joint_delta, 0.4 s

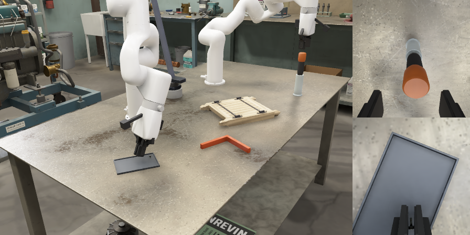R joints -6 5 -33 149 -53 23 111, 343 -604 46, -8 -40 -91, -98 20 0, 6. L joints 106 -58 -75 100 -56 97 -149, 556 384 271, 0 0 -100, -2 -100 0, 62. Camera 1088 -1303 596, -58 71 -39, 78 62 -3

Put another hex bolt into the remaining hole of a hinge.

R571532440488547502519499
